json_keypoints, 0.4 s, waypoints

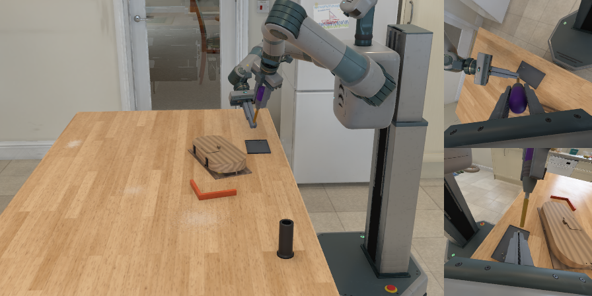R 446 -140 853, -20 76 -61, 97 25 0, 2. L 429 -56 977, 13 -48 -87, -56 68 -46, 34. Base. Camera 646 1947 1562, -3 -93 -36, -100 4 -1
{"right": {"points": [469.7, -231.5, 926.2, 435.1, -142.6, 852.6, 456.3, -137.0, 852.6]}, "left": {"points": [413.8, 1.5, 1081.3, 413.6, -37.9, 964.8, 444.3, -75.0, 990.0]}, "base": [0.0, 0.0, 0.000]}

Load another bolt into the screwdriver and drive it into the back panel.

{"right": {"points": [469.6, -231.4, 926.4, 434.6, -142.7, 852.6, 456.8, -136.9, 852.6]}, "left": {"points": [410.2, -4.2, 1074.0, 412.9, -47.1, 959.8, 438.0, -77.4, 980.4]}, "base": [-0.2, -0.1, 0.000]}
